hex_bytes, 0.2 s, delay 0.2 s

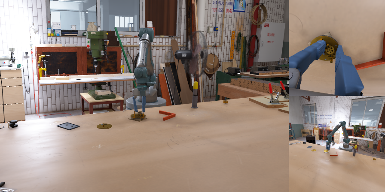R -5 486 1756, 5 99 -11, 98 -3 18, 33. Base. Camera 534, 0 22 98, 100 -1 0

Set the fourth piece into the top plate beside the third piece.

7FB809766800800800A2C800800800
